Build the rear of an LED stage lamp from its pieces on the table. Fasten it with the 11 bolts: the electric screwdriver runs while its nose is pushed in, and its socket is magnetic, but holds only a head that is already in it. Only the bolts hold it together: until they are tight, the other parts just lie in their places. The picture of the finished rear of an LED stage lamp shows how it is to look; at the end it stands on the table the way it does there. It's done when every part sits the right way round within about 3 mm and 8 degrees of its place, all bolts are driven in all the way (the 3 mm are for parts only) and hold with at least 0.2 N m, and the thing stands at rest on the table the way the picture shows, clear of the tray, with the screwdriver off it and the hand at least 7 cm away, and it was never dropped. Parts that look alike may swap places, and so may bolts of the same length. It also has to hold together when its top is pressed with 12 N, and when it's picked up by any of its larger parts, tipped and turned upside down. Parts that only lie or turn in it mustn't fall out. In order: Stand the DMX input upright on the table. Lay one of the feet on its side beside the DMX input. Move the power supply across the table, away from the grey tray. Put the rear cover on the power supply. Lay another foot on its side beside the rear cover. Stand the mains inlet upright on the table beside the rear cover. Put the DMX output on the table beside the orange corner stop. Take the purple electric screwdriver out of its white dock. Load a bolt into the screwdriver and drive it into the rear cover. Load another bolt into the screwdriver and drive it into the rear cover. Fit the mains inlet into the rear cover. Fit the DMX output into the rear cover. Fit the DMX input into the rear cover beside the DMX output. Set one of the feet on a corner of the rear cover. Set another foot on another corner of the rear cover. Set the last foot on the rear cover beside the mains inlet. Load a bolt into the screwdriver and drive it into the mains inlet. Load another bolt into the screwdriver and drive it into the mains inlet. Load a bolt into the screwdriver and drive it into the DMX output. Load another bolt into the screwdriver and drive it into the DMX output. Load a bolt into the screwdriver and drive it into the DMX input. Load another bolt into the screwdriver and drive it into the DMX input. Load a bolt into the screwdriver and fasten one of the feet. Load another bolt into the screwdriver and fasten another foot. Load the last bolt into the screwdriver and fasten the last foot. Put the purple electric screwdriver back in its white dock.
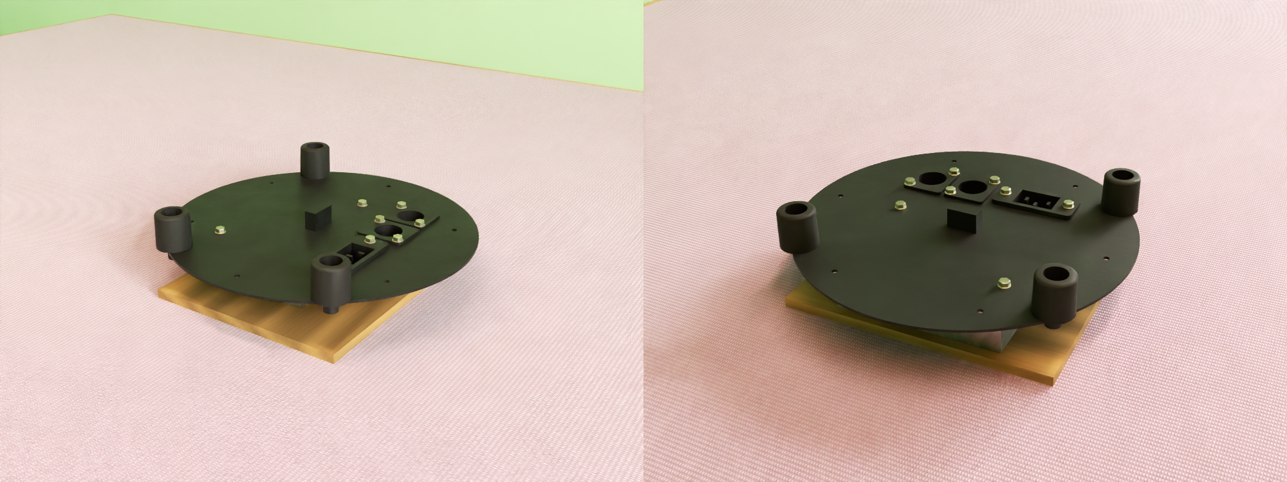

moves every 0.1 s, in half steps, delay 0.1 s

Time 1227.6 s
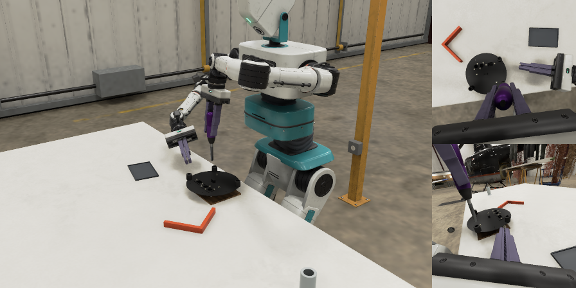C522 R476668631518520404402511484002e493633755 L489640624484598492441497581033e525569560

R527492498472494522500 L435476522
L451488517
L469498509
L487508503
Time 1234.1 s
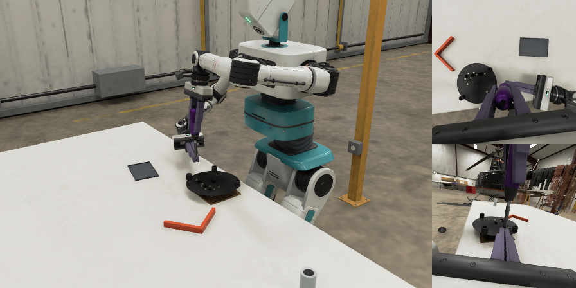C522 R481667631520506402402496480001e499638754 L477641629483598491441498581033e521571568

hold
hold
R499500504
R498502508
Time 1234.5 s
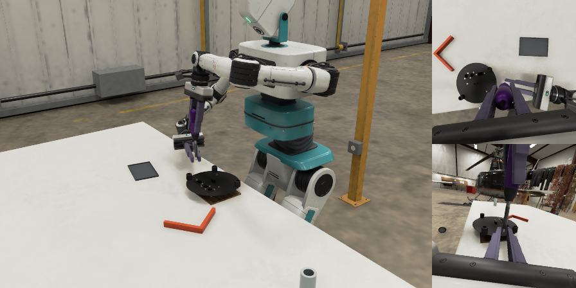C522 R481667631520506402402496480012e499638754 L477641629484598491441497581033e521571567

R497506512 L500498500
R496508518
R495506519
hold
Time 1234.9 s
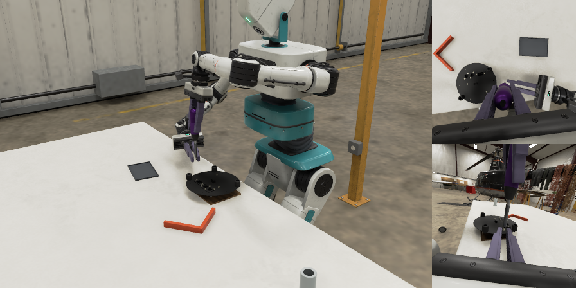C522 R480668635520506402402496480012e500637755 L477641629484598491441497581033e521571567

hold
hold
R500500500
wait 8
L500498498
R496500509 L498498483
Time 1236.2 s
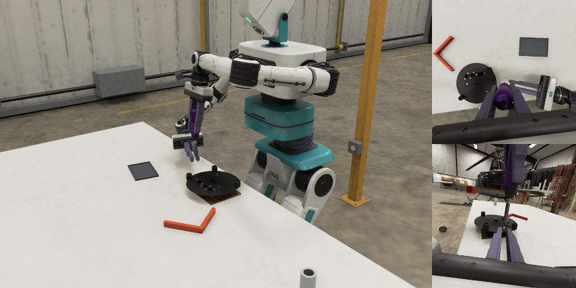C522 R480668635520506402402496480012e500637755 L477641629483598491441497581033e521571567

R493498523504500501500 L493496461
R486496534519500507500 L484496437
R477494538537500511500 L477496416
R472494541545500511500 L478500419
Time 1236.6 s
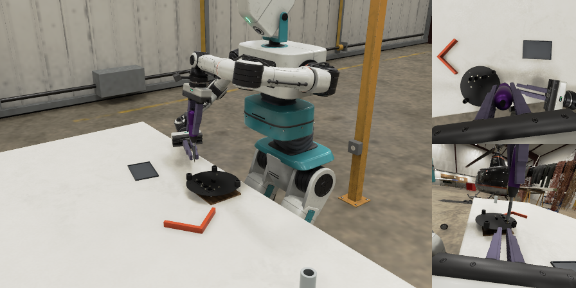C522 R477668640520517403402495479012e494625762 L474641619483598492441497581033e526572559

R469492542547500511500 L485506433
R469490544547498511500 L491516459
R469488546545498511500 L496524483
R470488548545500511500 L499524496
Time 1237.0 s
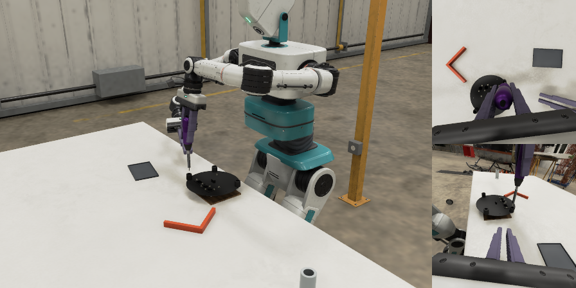C522 R471665649517551416403494476012e482603765 L471644606484598492441497581033e529574553

R470488548544500513500 L500520500
R474490541538500511500 L500512500
R480494532531502507500
R490496518518502504500
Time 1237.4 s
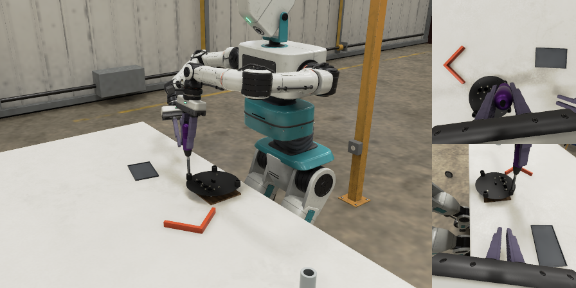C522 R465663658511576436404493475012e480599764 L471648606483598491441497581033e529576553

R496498507506500501500
hold
hold
hold
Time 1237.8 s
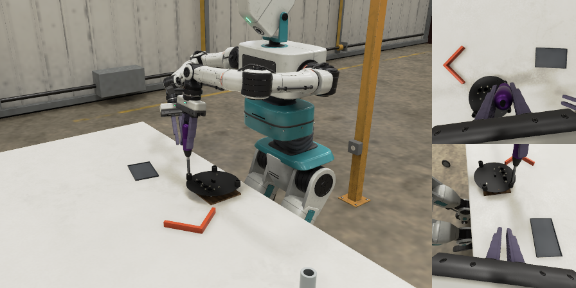C522 R464662659510579440403493475012e479599763 L471648606483598491441497581033e529576553

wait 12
L502500500
L501502502
L501506502
L500506502
